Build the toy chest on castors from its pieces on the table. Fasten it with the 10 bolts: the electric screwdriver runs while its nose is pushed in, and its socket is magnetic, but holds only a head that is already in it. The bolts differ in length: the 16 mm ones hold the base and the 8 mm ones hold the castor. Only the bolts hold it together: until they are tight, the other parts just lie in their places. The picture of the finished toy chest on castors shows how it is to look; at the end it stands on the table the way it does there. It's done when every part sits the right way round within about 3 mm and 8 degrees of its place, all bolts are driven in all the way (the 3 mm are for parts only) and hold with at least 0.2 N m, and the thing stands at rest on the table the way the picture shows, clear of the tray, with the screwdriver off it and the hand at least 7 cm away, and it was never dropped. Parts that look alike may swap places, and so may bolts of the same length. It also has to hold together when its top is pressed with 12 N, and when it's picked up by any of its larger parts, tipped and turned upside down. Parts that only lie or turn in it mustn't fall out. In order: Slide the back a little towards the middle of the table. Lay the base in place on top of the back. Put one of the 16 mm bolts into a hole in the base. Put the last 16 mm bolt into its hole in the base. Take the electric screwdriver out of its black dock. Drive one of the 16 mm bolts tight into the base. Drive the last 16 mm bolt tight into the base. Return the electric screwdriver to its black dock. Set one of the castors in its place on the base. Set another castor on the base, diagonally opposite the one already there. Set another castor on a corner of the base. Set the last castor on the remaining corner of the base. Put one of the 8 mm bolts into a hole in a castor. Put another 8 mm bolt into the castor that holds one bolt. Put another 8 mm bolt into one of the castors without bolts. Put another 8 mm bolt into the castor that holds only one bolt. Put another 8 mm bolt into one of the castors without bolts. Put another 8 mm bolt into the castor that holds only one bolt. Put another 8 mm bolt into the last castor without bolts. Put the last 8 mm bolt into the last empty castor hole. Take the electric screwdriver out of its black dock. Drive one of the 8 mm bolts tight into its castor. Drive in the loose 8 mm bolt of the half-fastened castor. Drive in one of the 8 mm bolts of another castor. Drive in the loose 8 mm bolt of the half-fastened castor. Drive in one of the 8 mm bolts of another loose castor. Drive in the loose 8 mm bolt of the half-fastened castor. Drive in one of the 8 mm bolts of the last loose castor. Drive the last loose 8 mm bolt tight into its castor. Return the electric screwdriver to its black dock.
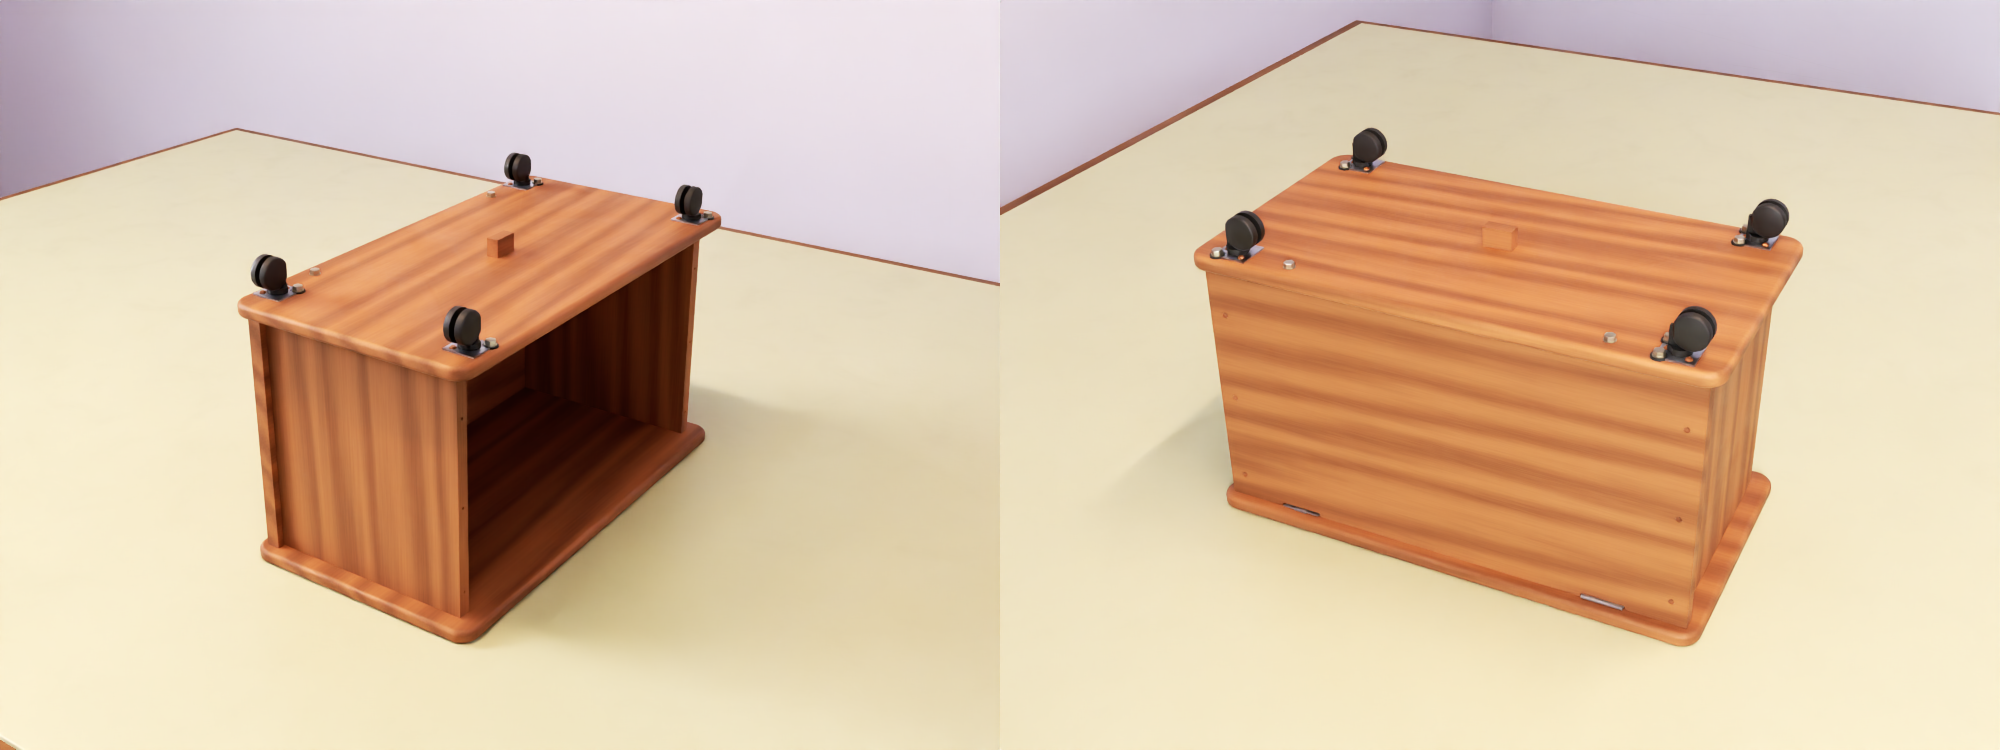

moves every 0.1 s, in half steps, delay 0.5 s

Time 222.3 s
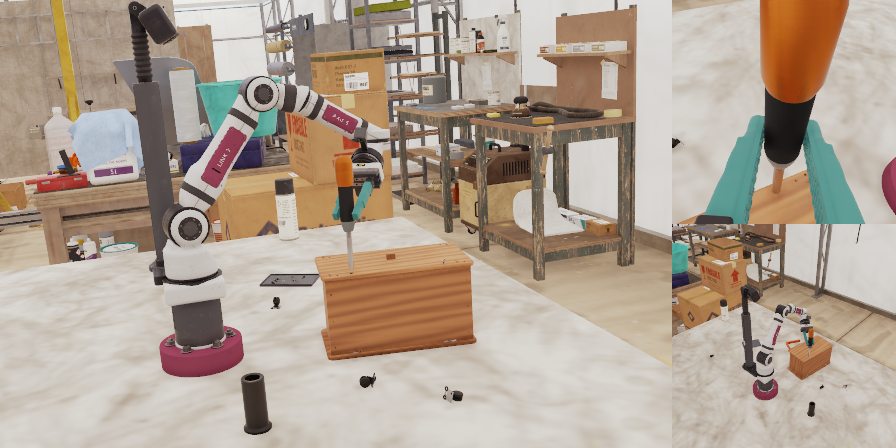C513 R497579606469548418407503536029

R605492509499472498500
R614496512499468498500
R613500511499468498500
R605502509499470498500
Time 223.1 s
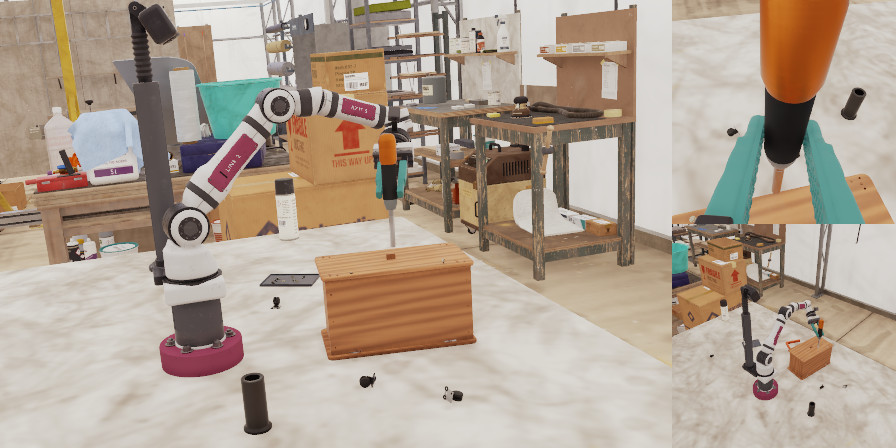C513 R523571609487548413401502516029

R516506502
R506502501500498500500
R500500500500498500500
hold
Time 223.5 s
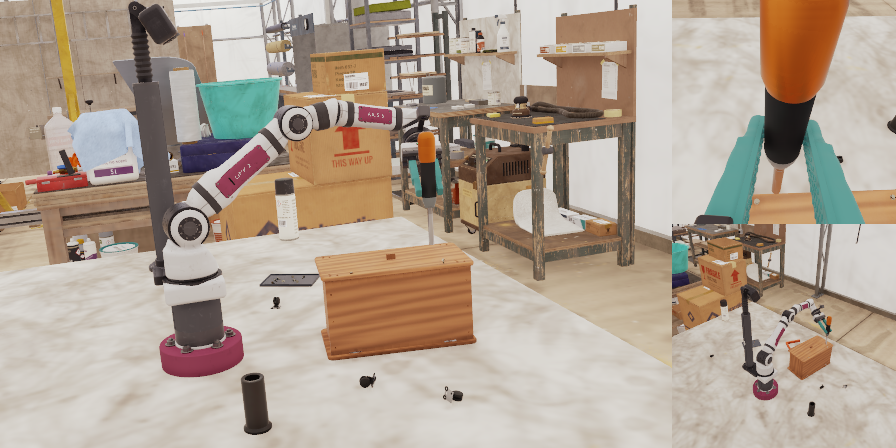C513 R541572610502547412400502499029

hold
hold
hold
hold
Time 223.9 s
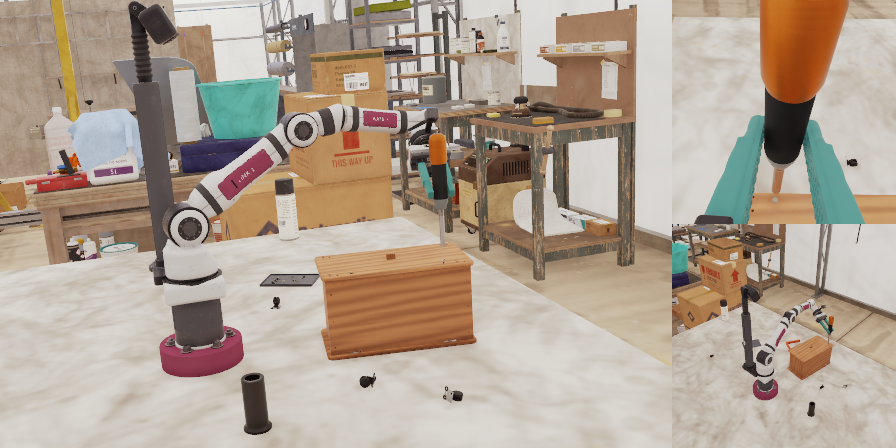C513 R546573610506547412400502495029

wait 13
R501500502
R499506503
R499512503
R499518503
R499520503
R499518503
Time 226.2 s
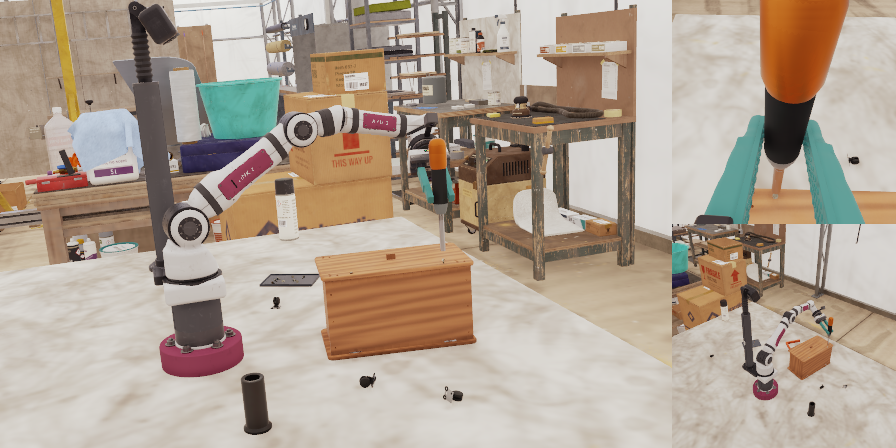C513 R545576611506547412400502494029

hold
hold
hold
hold
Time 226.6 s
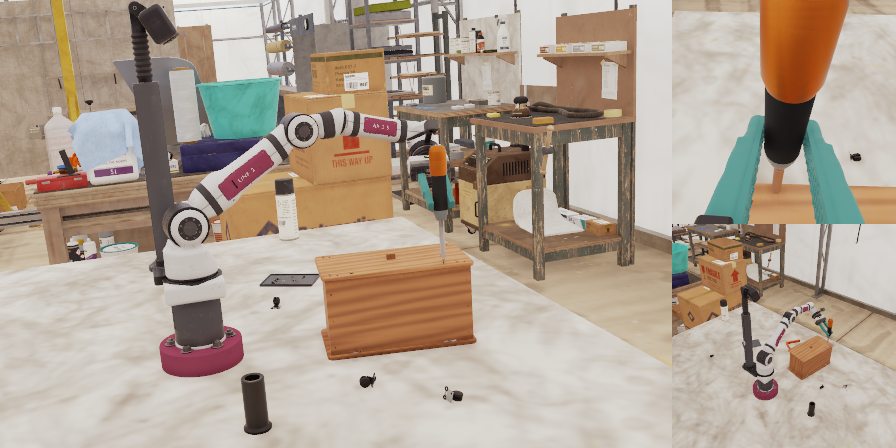C513 R545579611506547412400502494029

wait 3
R500500500
R502502499
R500502500
R500502500
R500502500
R500504500
R500506500
R501506502
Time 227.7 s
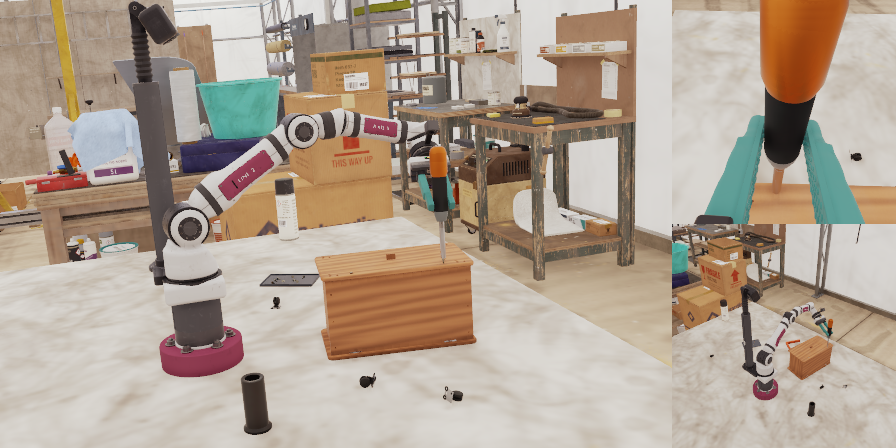C513 R546579611506547412400502494029

R501506502
hold
hold
hold
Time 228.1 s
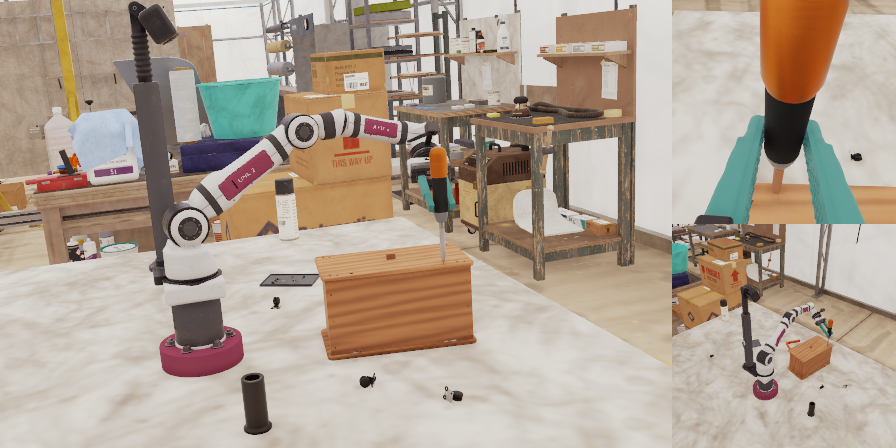C513 R546580611506547412400502494029

hold
hold
hold
hold
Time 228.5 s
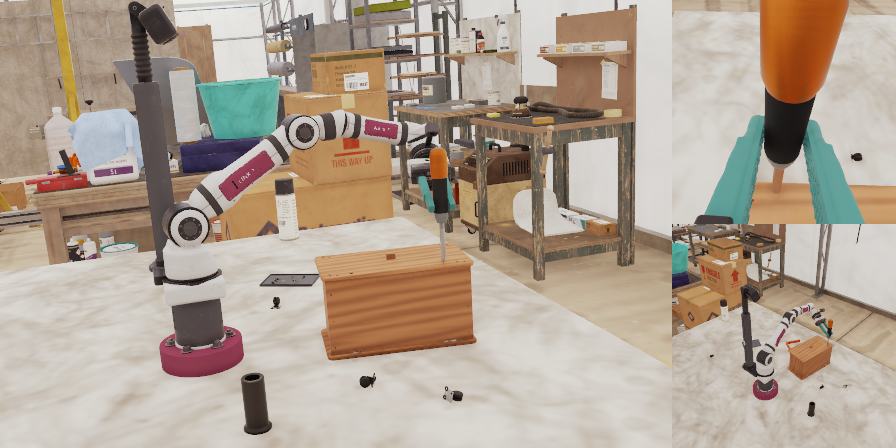C513 R546580611506546412400502494029

R498506501
hold
hold
R498506501
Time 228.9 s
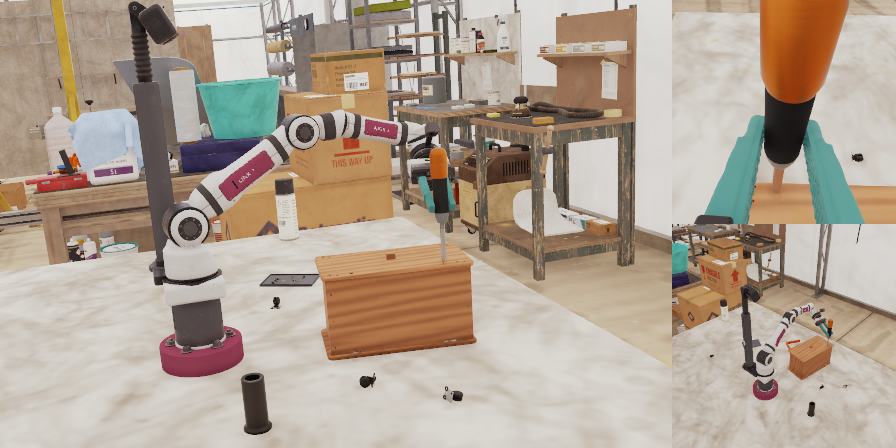C513 R546580611507546412400503494029

R498508501
hold
hold
hold
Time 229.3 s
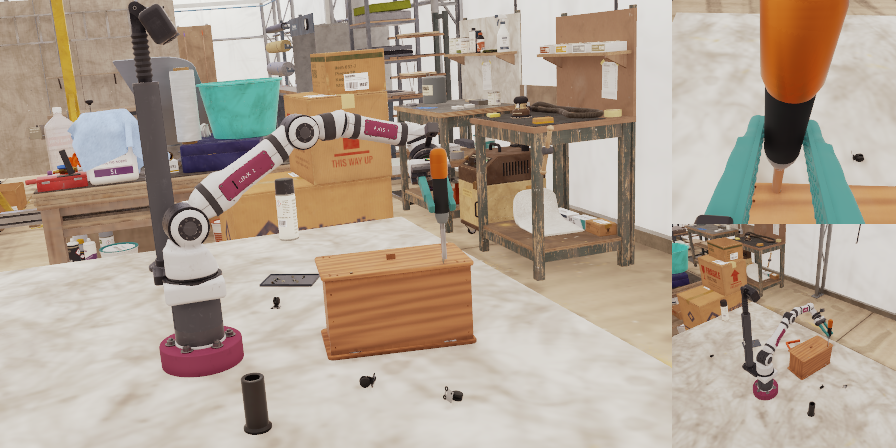C513 R546580611507546411400503494029

hold
R497508499
hold
R498508501
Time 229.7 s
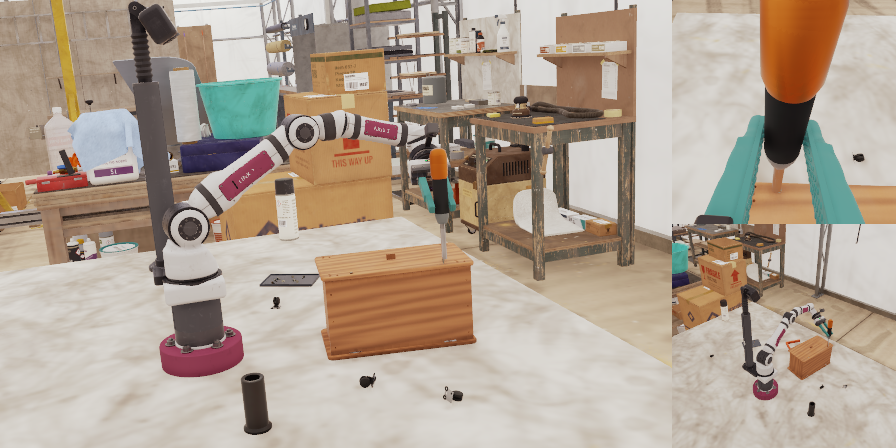C513 R546580611507546411400503494029

hold
hold
hold
hold
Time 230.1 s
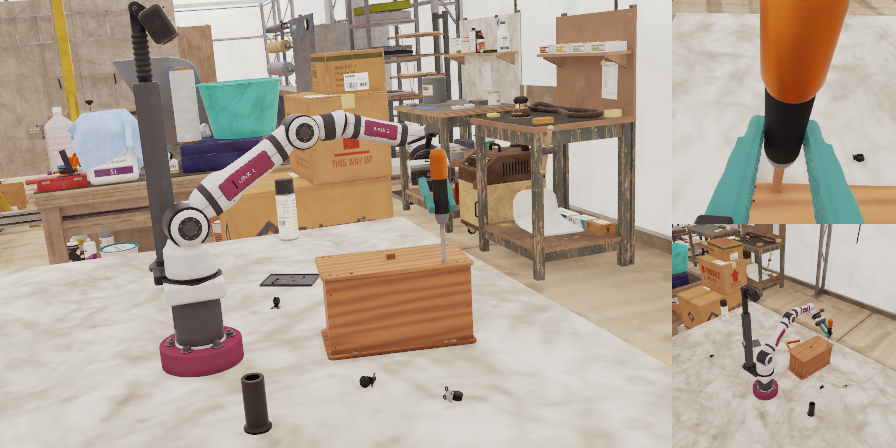C513 R546581611507546411400503494029

hold
R498508501
hold
hold
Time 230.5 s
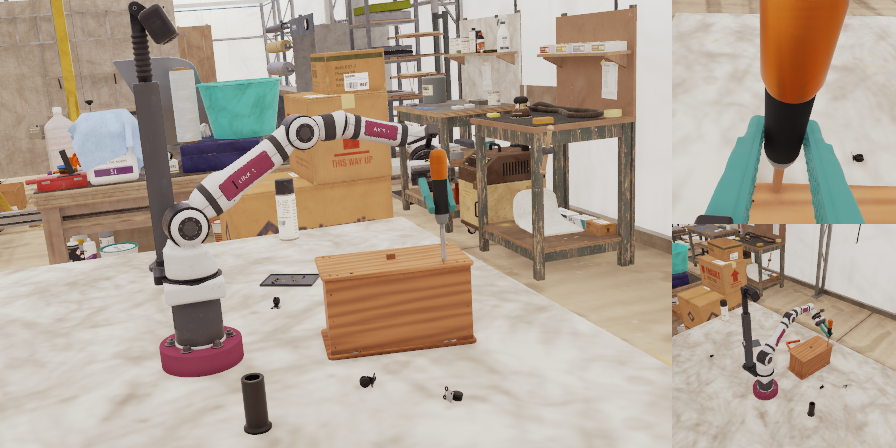C513 R546581611507546411400503494029

hold
hold
hold
R499506503
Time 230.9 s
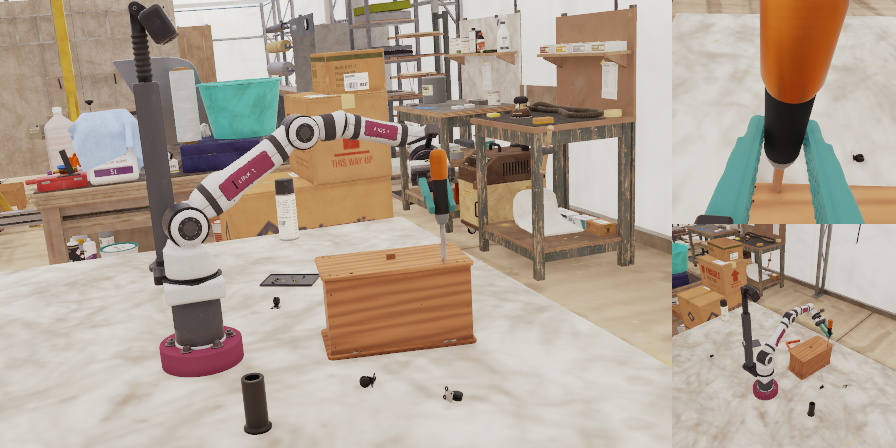C513 R546581611507545411400503494029

hold
R498508501
hold
hold
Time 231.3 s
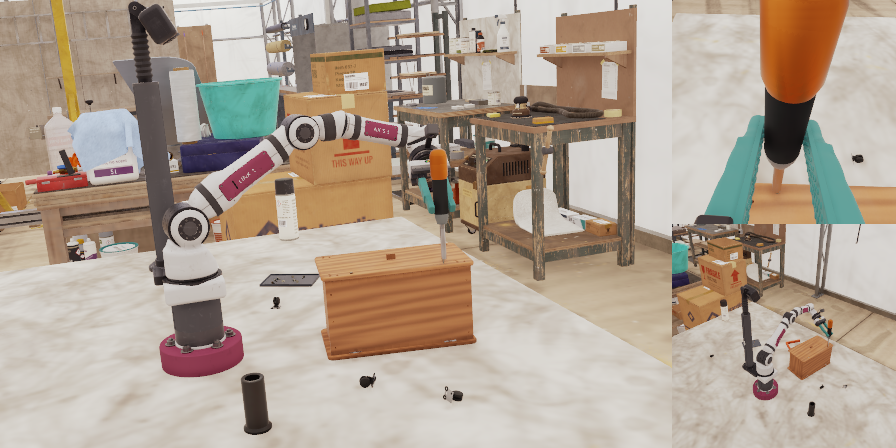C513 R546581611507545411400503494029

hold
hold
hold
R500506500
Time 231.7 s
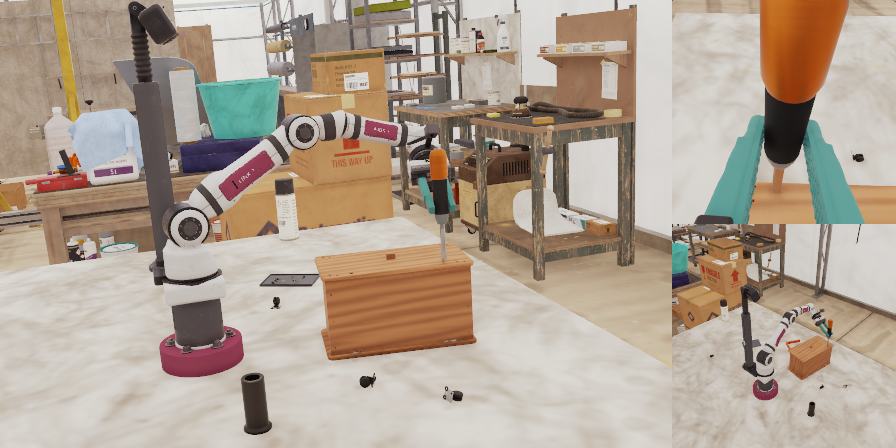C513 R546581611507546411400503494029

hold
R501506502
hold
R501506502
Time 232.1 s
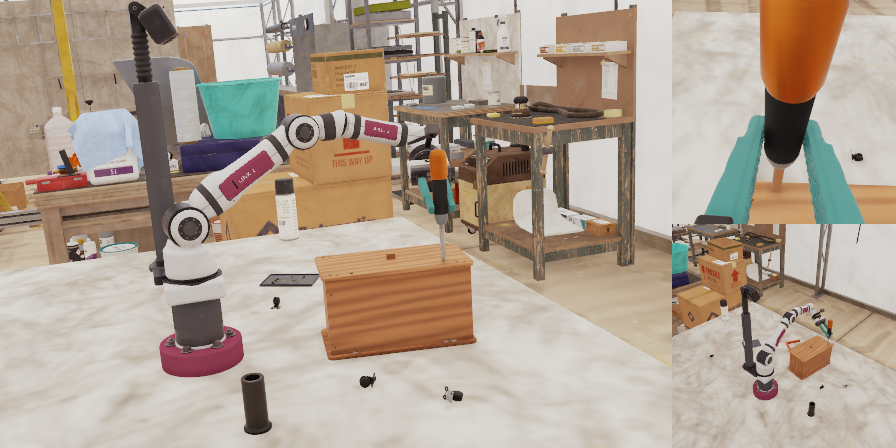C513 R546581611506546411400502494029

R501508502
hold
hold
hold
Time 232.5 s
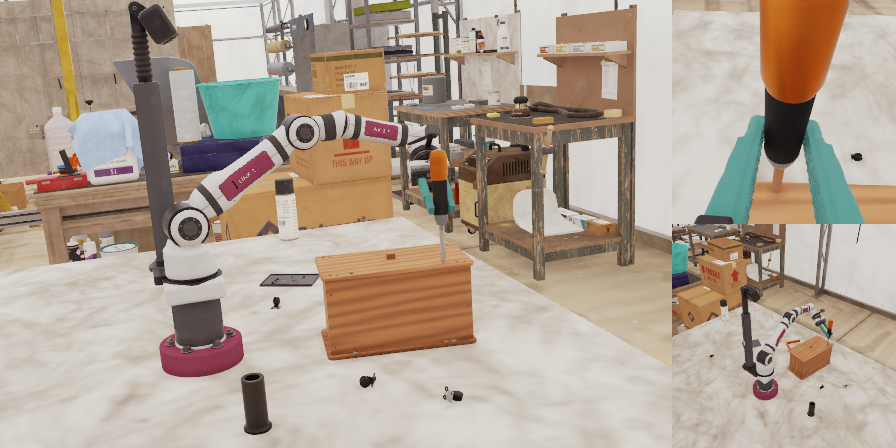C513 R546581611506546412400502494029

hold
hold
R500508500
hold
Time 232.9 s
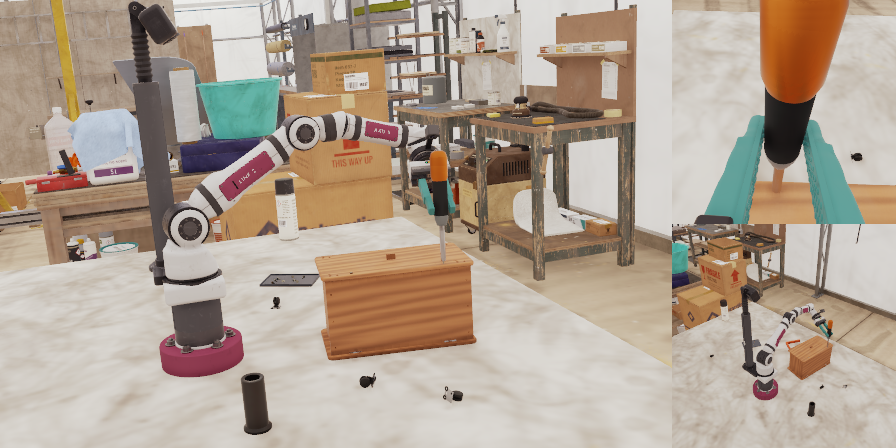C513 R546581611506546411400502494029

R501506502
hold
hold
hold
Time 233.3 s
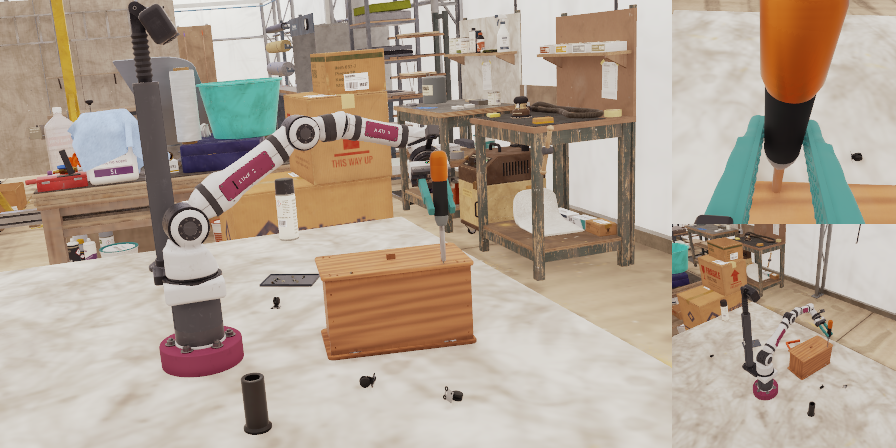C513 R546581611506546411400502494029

R501508502
hold
hold
hold
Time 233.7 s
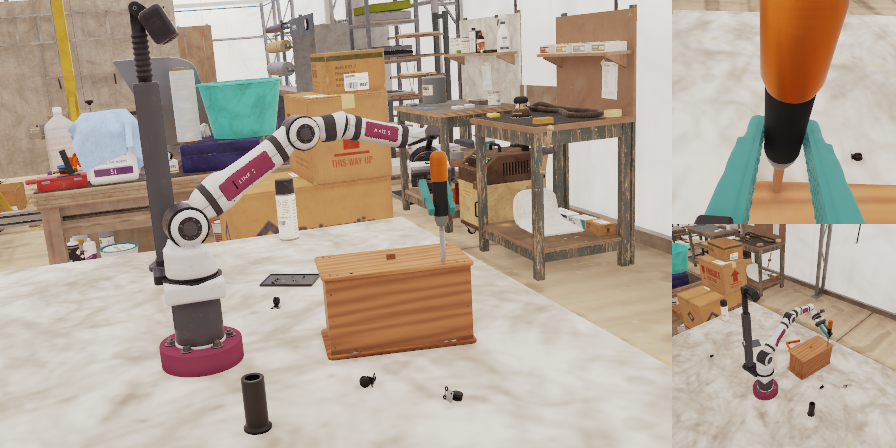C513 R546582611506546411400502494029

hold
hold
hold
hold
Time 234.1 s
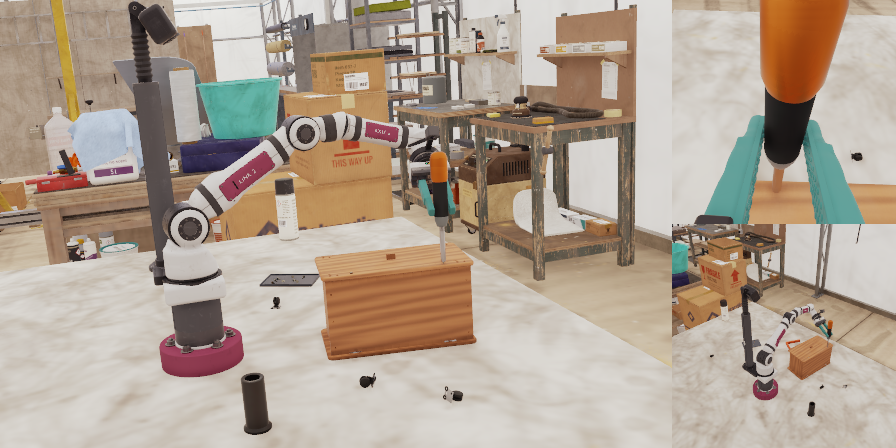C513 R546582611506546411400502494029

hold
hold
hold
R501506502
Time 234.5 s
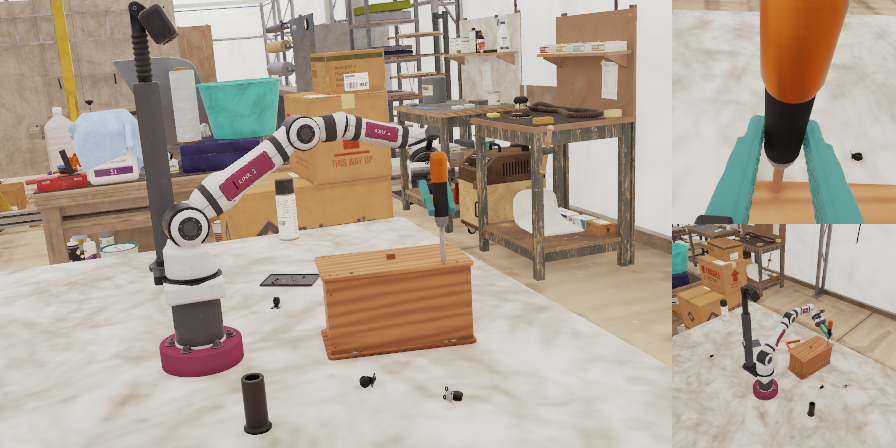C513 R546582611506546411400502494029

hold
hold
hold
hold
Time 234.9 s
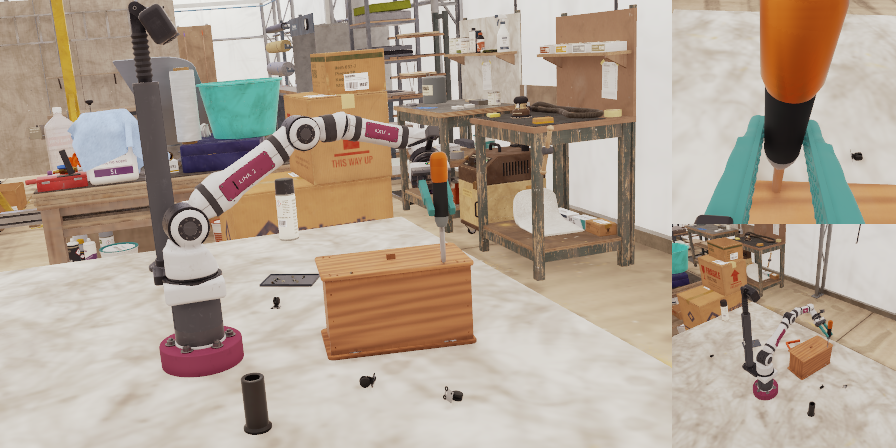C513 R546582611506546411400502494029

hold
R500506500
hold
R501506502
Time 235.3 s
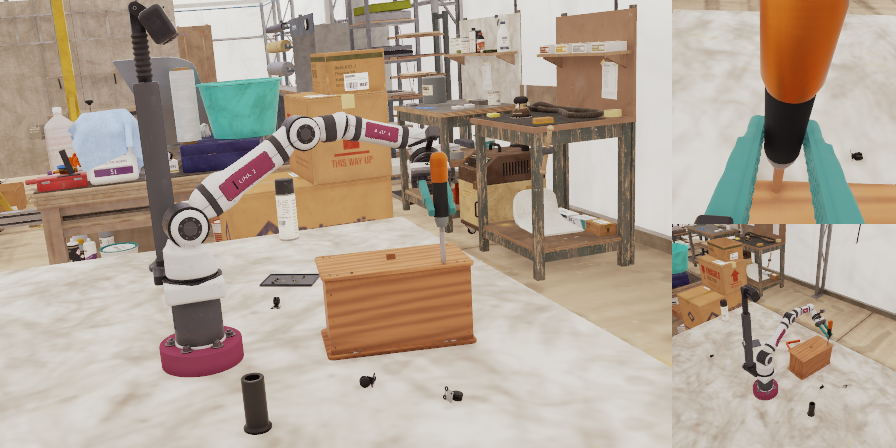C513 R546582611506546411400502494029

hold
R501506502
hold
R501506502
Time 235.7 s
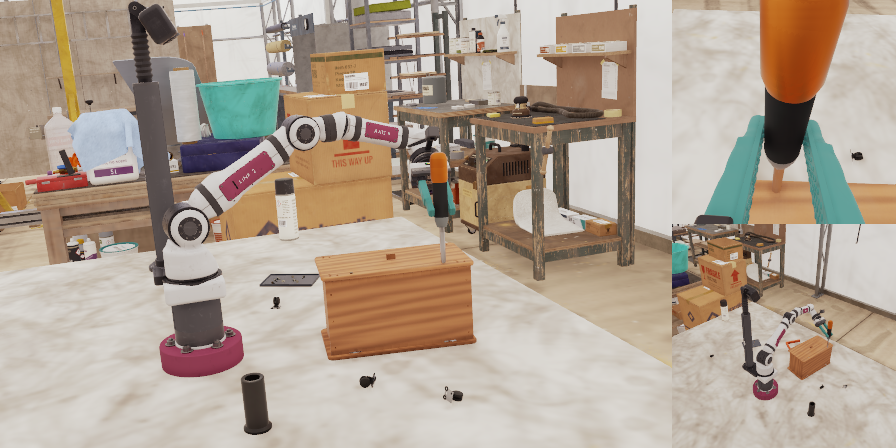C513 R546582611506546412400502494029

hold
hold
R501506502
hold
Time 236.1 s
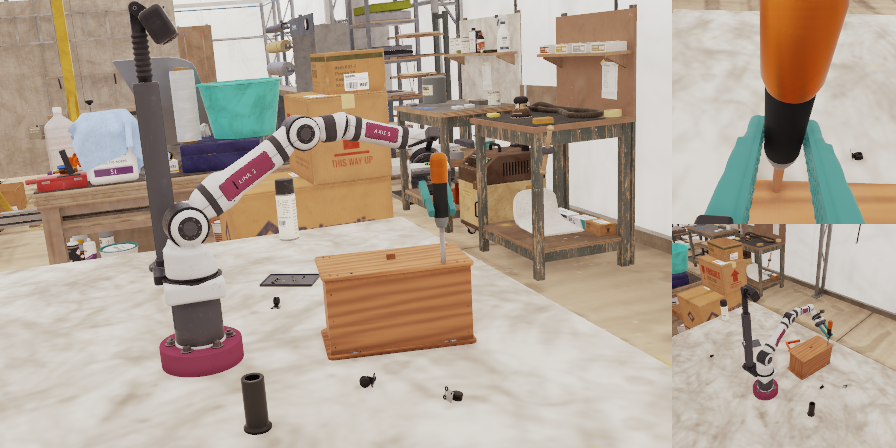C513 R546582611506546411400502494029

hold
R501506502
hold
hold
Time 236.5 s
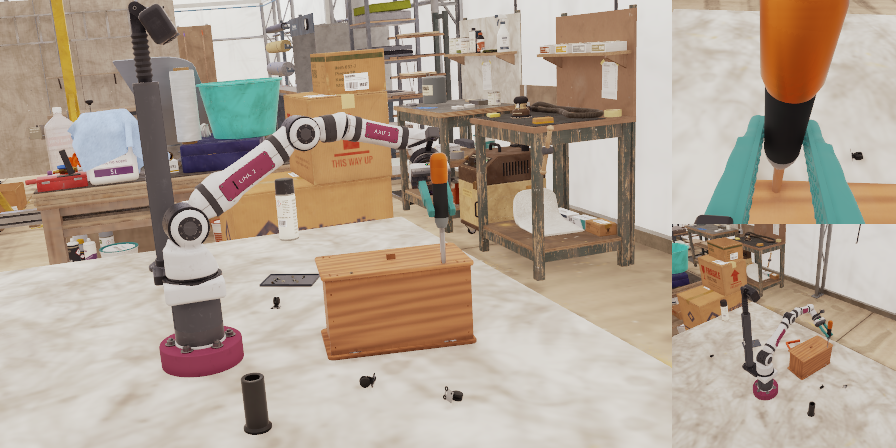C513 R546582611506546411400502494029

hold
hold
hold
hold
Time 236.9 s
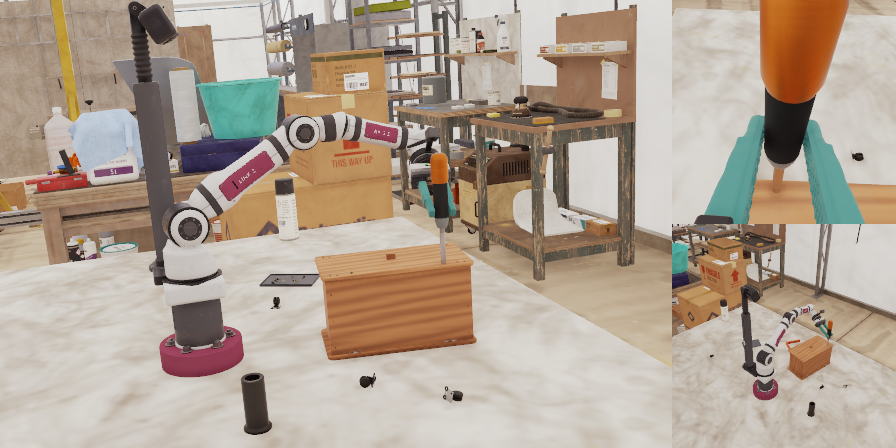C513 R546583611507546411400502493029

hold
hold
hold
hold
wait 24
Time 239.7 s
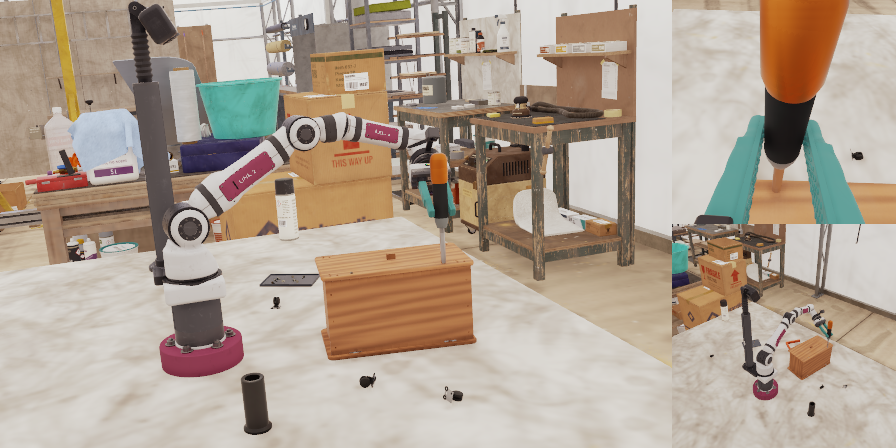C513 R546583611506546411400502494029

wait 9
R500504500
R501502502
R501500502
R501498502
R503496501
R503496501
R501492502
R501484502
R501478502
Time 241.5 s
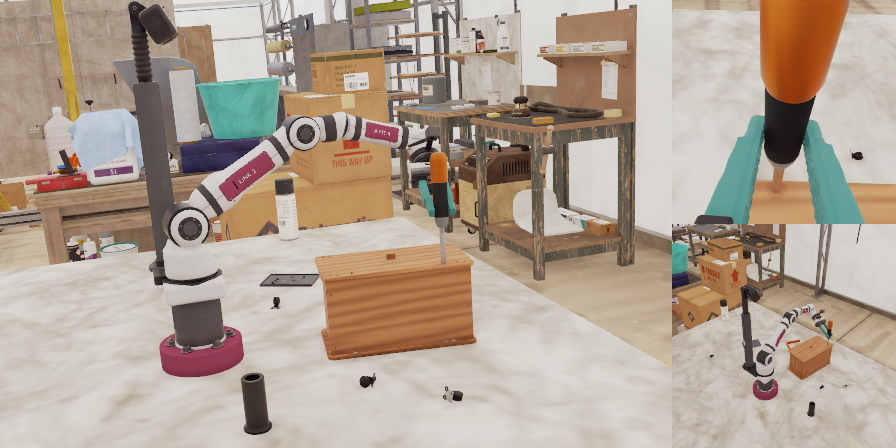C513 R546582611506546412400502494029

R500474500
R494472494500502500500
R484472487499508498500
R466478475499514498500
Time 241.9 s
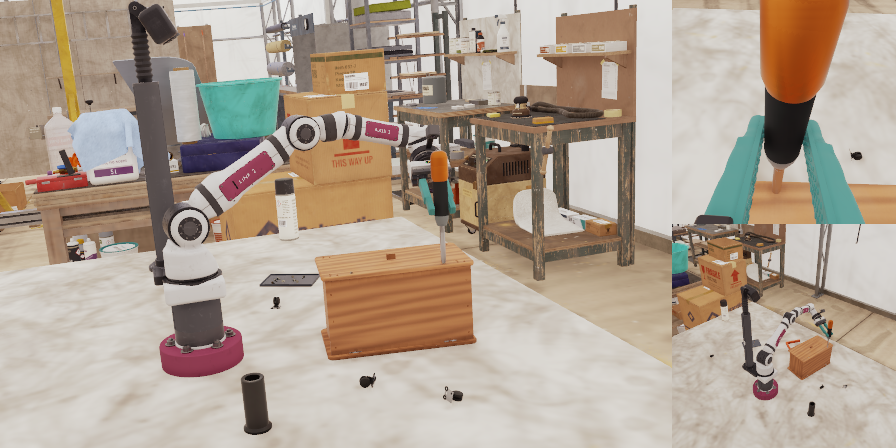C513 R546581611506547412400502494029

R450486461500522500500
R434496448501530502500
R420506438501536502500
R411516432500540500500
